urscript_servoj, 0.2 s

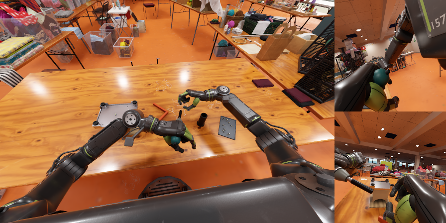R joints 37 41 -37 78 135 -71 -54, 460 -133 170, -30 75 -59, 44 66 61, 5, tips 18 33 106, 18 61 108, 6 43 74, -10 40 66, -21 39 59. L joints 36 23 -55 117 103 -57 -31, 232 -103 207, -47 -52 -71, 5 79 -61, 20, tips 16 -23 124, 15 -71 125, 6 -44 74, -9 -36 71, -22 -33 68. Torso joints 408. Base. Head -8 52. Camera 97 -12 611, 61 -8 -79, -14 -99 0
servoj([0.6373, 0.7240, -0.6408, 1.3598, 2.3483, -1.2426, -0.9482]) # right
rq_move(243) # right
set_thumb([0.018, 0.033, 0.106]) # right
set_index([0.018, 0.061, 0.108]) # right
set_middle([0.006, 0.043, 0.074]) # right
set_ring([-0.010, 0.040, 0.066]) # right
set_little([-0.021, 0.039, 0.059]) # right
servoj([0.6267, 0.3935, -0.9571, 2.0338, 1.7948, -1.0035, -0.5344]) # left
rq_move(203) # left
set_thumb([0.016, -0.023, 0.124]) # left
set_index([0.015, -0.071, 0.125]) # left
set_middle([0.006, -0.044, 0.074]) # left
set_ring([-0.009, -0.036, 0.071]) # left
set_little([-0.022, -0.033, 0.068]) # left
set_torso([0.408])
set_base([0.000, 0.000, 0.0000])
set_head([-0.1359, 0.9037])

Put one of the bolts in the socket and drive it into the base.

servoj([0.6715, 0.6898, -0.6462, 1.2703, 2.3401, -1.2865, -0.9736]) # right
rq_move(242) # right
set_thumb([0.018, 0.032, 0.106]) # right
set_index([0.018, 0.061, 0.107]) # right
set_middle([0.006, 0.044, 0.074]) # right
servoj([0.6313, 0.3945, -0.9575, 2.0371, 1.7907, -1.0039, -0.5317]) # left
set_thumb([0.015, -0.023, 0.125]) # left
set_middle([0.007, -0.044, 0.073]) # left
set_ring([-0.010, -0.043, 0.062]) # left
set_little([-0.021, -0.040, 0.049]) # left
set_base([0.000, 0.000, 0.0002])
